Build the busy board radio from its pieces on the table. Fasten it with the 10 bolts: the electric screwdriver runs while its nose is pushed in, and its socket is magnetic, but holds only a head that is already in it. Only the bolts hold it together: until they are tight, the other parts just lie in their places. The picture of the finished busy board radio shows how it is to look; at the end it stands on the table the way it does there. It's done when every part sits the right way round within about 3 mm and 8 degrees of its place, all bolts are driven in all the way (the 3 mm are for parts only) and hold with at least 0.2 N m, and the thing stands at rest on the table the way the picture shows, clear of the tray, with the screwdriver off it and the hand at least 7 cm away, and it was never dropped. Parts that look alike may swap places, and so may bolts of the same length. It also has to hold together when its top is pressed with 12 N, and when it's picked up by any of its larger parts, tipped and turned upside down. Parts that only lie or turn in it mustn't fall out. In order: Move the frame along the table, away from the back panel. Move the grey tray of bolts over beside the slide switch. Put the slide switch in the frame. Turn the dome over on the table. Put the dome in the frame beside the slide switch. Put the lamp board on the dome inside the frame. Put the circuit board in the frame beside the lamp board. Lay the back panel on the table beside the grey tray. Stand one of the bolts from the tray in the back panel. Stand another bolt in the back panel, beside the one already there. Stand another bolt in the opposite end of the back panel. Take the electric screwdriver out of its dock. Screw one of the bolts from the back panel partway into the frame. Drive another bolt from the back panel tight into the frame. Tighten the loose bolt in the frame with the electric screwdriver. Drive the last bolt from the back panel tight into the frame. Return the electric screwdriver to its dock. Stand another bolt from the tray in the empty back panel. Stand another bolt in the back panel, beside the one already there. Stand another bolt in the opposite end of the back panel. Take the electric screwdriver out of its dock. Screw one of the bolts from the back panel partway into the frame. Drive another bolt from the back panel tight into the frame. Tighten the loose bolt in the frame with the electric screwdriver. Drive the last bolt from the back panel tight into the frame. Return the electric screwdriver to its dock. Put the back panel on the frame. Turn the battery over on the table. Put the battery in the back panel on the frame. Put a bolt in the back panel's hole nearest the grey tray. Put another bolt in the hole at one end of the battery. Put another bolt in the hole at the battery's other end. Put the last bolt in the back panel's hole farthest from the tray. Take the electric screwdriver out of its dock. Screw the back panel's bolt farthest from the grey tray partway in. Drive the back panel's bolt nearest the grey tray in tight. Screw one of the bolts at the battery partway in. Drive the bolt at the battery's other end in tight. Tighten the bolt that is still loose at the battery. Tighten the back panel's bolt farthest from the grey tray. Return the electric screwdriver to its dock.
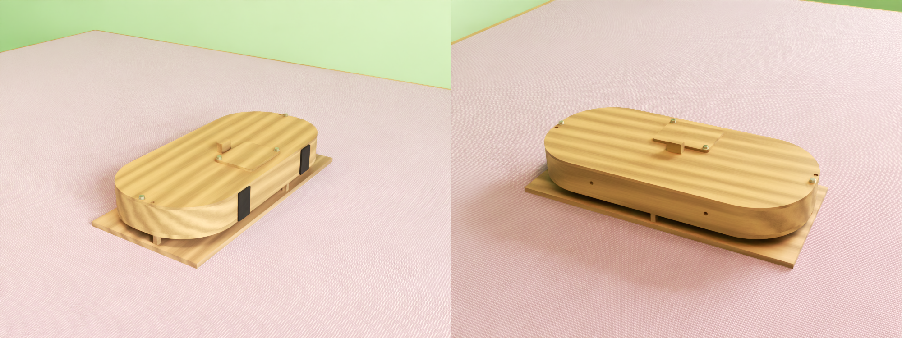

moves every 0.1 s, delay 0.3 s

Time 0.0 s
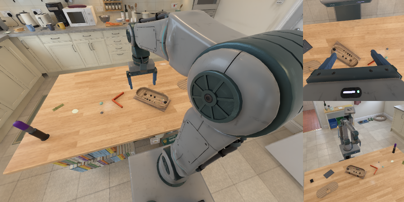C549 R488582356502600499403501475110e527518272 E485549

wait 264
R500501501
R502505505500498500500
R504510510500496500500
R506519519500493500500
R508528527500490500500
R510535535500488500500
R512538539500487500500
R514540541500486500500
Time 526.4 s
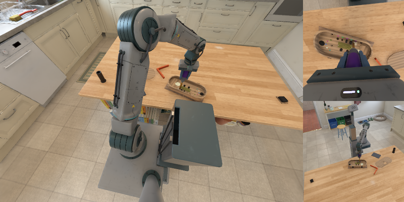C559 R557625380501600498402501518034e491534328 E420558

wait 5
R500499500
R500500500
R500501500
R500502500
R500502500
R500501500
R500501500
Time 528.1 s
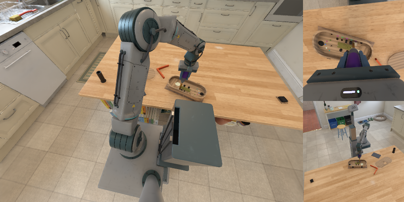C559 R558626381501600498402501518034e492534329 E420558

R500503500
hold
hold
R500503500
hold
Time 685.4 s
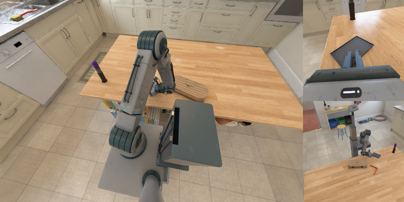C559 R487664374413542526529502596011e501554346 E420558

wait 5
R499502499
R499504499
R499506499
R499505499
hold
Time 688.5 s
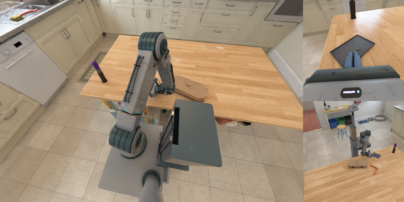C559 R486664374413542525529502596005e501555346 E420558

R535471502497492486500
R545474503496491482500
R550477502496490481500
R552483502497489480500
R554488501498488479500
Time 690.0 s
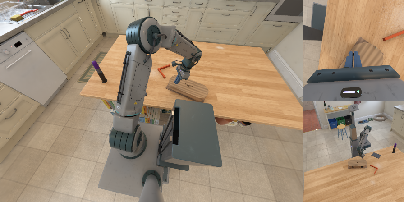C559 R554639378479598495483501598005e494543338 E420558

R547501500506489482500
R538504500506491485500
R526507500504494489500
R512510500502497494500
R504510501
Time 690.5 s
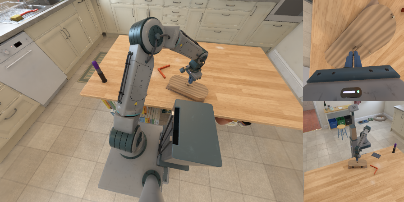C559 R578637379513599505464500593005e496543337 E420558

hold
R500502500
hold
hold
hold
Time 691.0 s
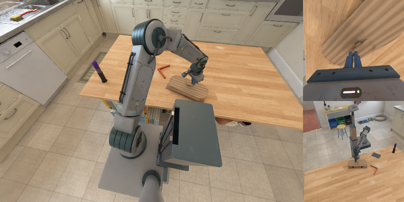C559 R583640379520598508461501592005e498544337 E420558

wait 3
R500502500
R500506500
R501508500499500500500
R501507500499500499500
R501505500
R500504500
R500503500
R499502499
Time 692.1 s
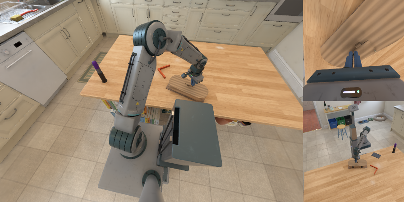C559 R583643379521598507461502592005e499545339 E420558

R499502499
hold
hold
hold
hold
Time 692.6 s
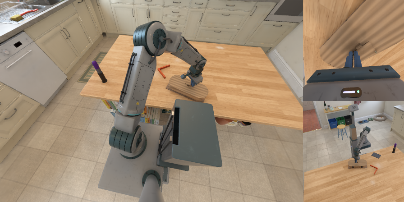C559 R583644379521597507461502592005e499546339 E420558

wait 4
R499501500
R499502500
R499503500
R499502500
R499501500500500500514
R500500500500500500510
R500500500
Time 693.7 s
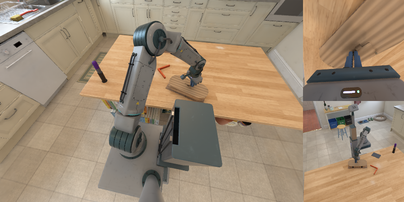C559 R582645379521597507461502592005e499546339 E420558

hold
hold
hold
hold
hold
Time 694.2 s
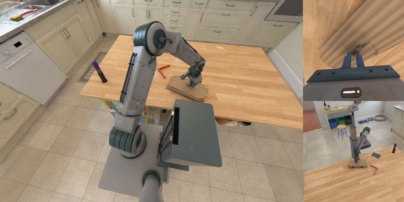C559 R582646379521597507461502592015e499546339 E420558

hold
hold
hold
hold
hold
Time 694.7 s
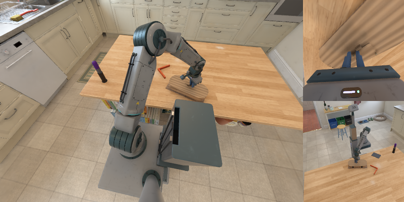C559 R582646379521597507461502592015e499546339 E420558

hold
hold
hold
hold
R500499500
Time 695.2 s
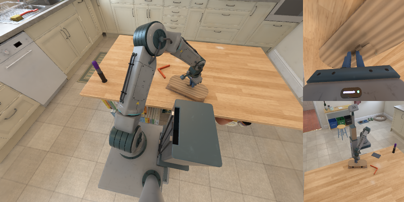C559 R582646379521597507461502592015e499546339 E420558

R500494500
R500488500
R493486501498493503500
R484488501497484506500
R476492502495476508500
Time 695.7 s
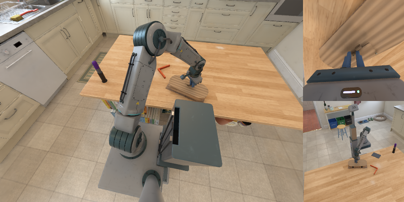C559 R582645379521597507461502592015e499546339 E420558

R472496501493471509500
R470499502492469509500
R469499502491469508500
R468499501490469507500
R469500501489469506500
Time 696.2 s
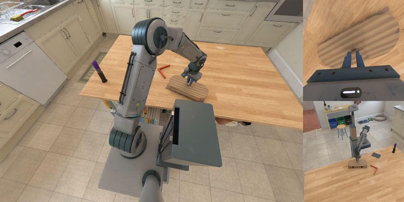C559 R574640381510599505435503576015e499542335 E420558

R469500501489470505500
R469499501488470504500
R468499501488470502500
R468500501488469501500
R469501502488469499500
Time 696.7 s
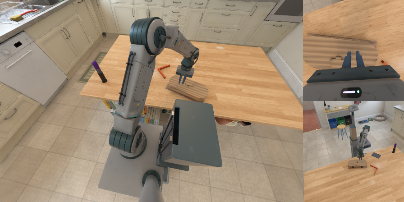C559 R554641384499599487403503524015e496541336 E420558

R470500503488469498500
R470500502488469497500
R470499501489470496500
R470499501490470494500
R470500501490469493500
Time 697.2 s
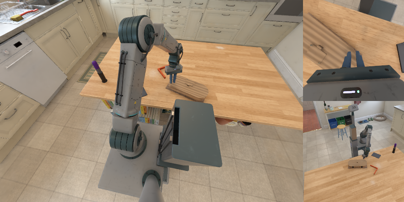C559 R537642386511595470403503474015e487541338 E420558

R469501501491469492500
R468501501492469491500
R468501502493469490500
R468502502494469489500
R469503502495470489500
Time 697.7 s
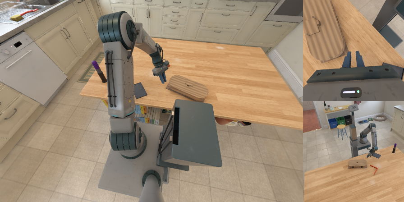C559 R519643385539586467432502427015e472539337 E420558

R469502502497470488500
R469503502498469488500
R468506501499469488500
R469508500500469488500
R469509501502469488500
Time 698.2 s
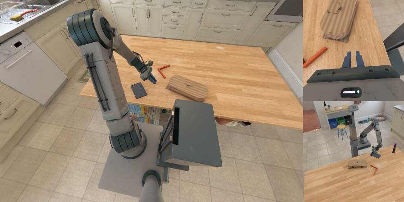C559 R501645383568573489481502402015e454536331 E420558

R469510502504469489500
R469511502504470489500
R471510502505471490500e459518487
R474510501506473491500
R480515501505479494500
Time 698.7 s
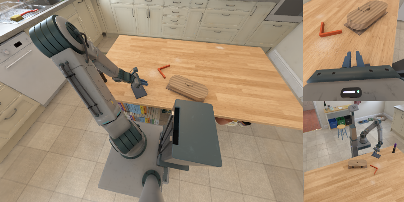C559 R483652380575555535541502409015e428541321 E420558

R485521501503486496500
R493521502502493498500
R498516501
R500508500
hold
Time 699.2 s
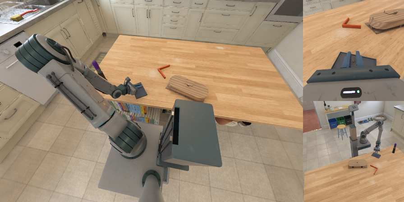C559 R475659379564544564570501429015e416550320 E420558

R500500500
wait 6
R500501499
R500504499
R500505499
R500505500
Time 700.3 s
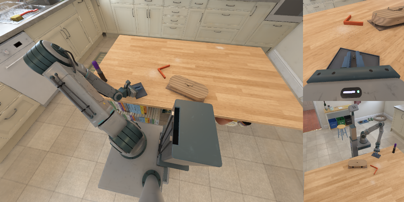C559 R474664379562543565572502430015e414554323 E420558

R500504499
hold
hold
R499502500499500501485
hold
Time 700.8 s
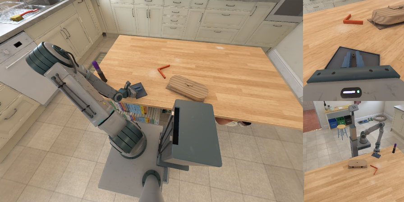C559 R474665379563542565572502430015e413556324 E420558

hold
R500502500
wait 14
R500501500
R500495500
R503488500500502500500
R511478498499507501500
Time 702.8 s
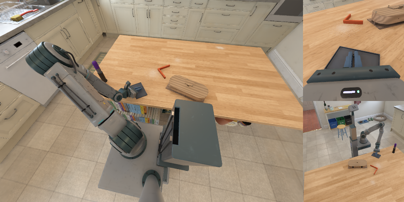C559 R474665379562543565572502430006e413556324 E420558

R521473497498513502500
R535474495498521504500
R546478492497528505500
R551480491497530506500
R552481490497530508500
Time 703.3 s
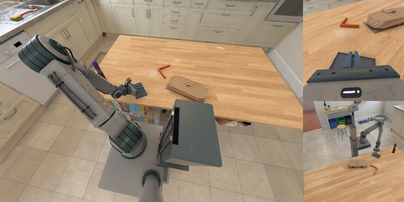C559 R479656378569545556562502422006e421545320 E420558

R553484488498528509500
R553489488498526511500
R553493489499524513500
R553495490500523514500
R553497490501521515500
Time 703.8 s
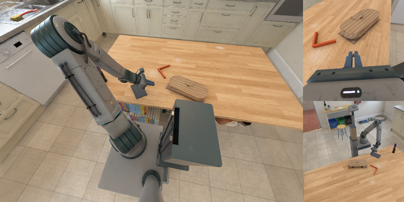C559 R504646376581557515516503401006e443536326 E420558

R552498490503519516500
R552499491504519516500
R552499491505519515500
R552500491506519514500
R552500491508519514500
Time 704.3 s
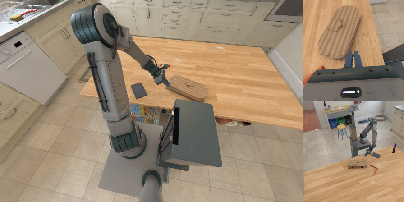C559 R529643374566575489480503402006e465533329 E420558

R551500491509518514500
R551500490510517514500
R551500489512515515500
R551500488513513516500
R552501488515511516500
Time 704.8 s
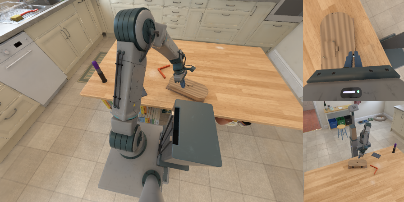C559 R557641371538590480447504415006e491535329 E420558

R552502489516510516500
R550503490517509516500
R546503492517507515500
R538504494515506512500
R529506495512505508500
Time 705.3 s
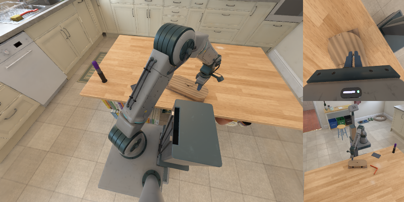C559 R588639365505600500427504432006e525544319 E420558

R516510498507503505500e517516495
R506511499
R500507501
hold
hold
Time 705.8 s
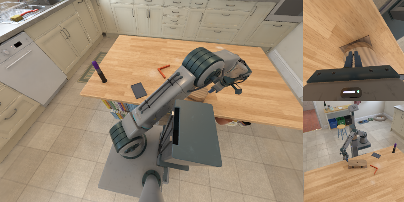C559 R604641362490597520421504439006e539553313 E420558

hold
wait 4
R500502500
R500507501499499501500
R500509501498499502500
R500508501
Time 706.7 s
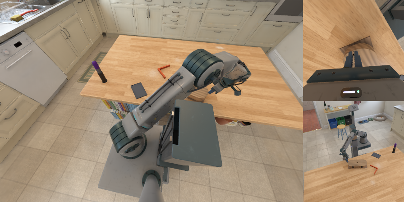C559 R604643362490597520421504439006e540555313 E420558

R500505500
R500503500
R500502500
hold
hold
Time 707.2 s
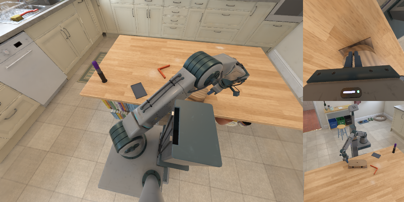C559 R604646363488598518421502438006e541557315 E420558

hold
hold
hold
hold
hold
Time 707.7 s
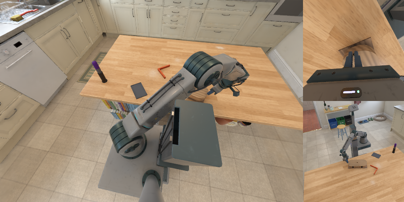C559 R604646363488598518421502438006e541557315 E420558

hold
R500500499
hold
hold
R499501500
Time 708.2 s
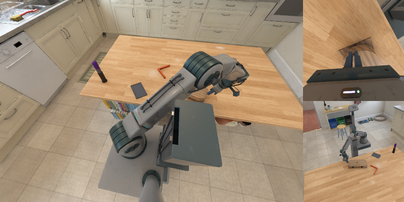C559 R604646363488598518421502438006e541557315 E420558

hold
hold
hold
hold
hold
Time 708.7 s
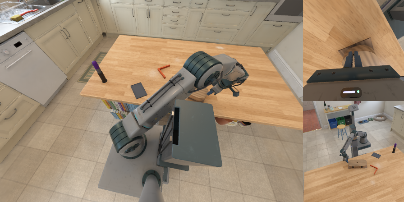C559 R604646363488598518421502438006e541557315 E420558

hold
hold
hold
R500501500
R500502500
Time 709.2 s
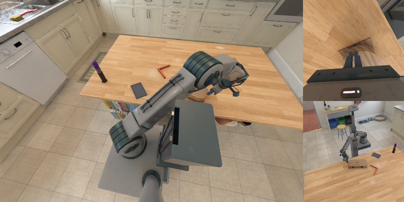C559 R604646363488598518421502438006e541557315 E420558

R500503500
hold
hold
R500500500500500500514
R500500500500500500509
hold
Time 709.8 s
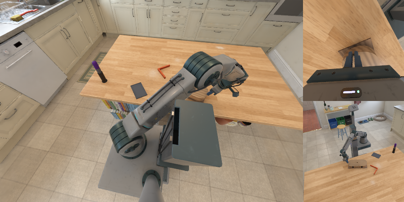C559 R604647363488598518421502438006e541558315 E420558

hold
hold
hold
hold
hold
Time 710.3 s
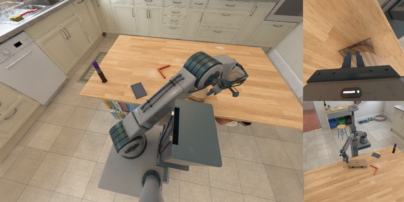C559 R604647363488598518421502438015e541558315 E420558

hold
hold
hold
hold
hold
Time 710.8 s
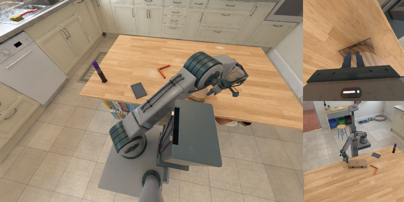C559 R604647363488598518421502438015e541558315 E420558

hold
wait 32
R500497500
R500491500
R496483502
R487474507
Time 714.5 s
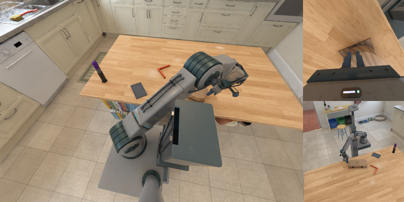C559 R604647363488598518421502438015e541558315 E420558

R477468513
R468463518499500499500
R462462521498501499540
R461461522498501499540
R462463522499501500531
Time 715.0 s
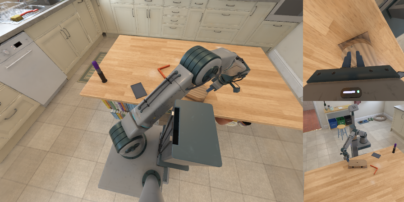C559 R597636366488598518421502439015e533548315 E420558

R462464522499501500500
R459466522498501499500
R455468522
R453471521499501499500
R452475519
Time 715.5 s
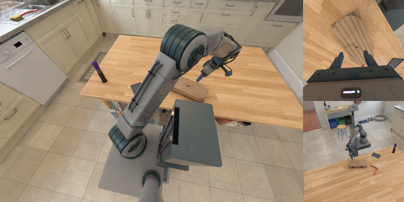C559 R577616378490598516420502440064e516536316 E420558

R450480519498501500500
R448485518498501500500
R446490518498501499500
R444493516
R443496516499500499500
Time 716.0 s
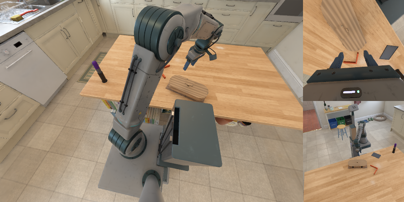C559 R555604387492599514419502441064e503529314 E420558

R444499514498501499500
R445500514
R445501514499501500500
R443501514499501500500
R443501514498501499500
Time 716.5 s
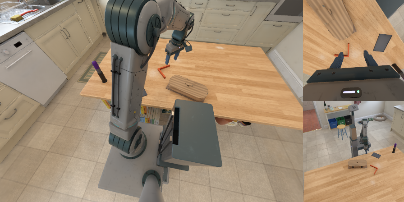C559 R527601395494599511418502443064e490524311 E420558

R443500513
R444499514499500499500
R444499514499501499500
R444500515
R444501514498501500500
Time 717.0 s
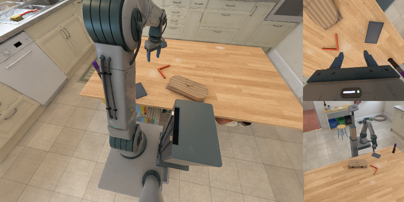C559 R498602403496600509417502444064e480523311 E420558

R443501514498501500500
R442501513
R442501510499501499500
R442501506499501499500
R442503504498501499500e482509512
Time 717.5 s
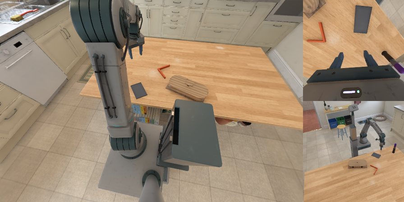C559 R469602410497600507416501445064e472525316 E420558

R442503503
R443501500499501499500
R441500498499501499500
R441501496498501499500
R442503495
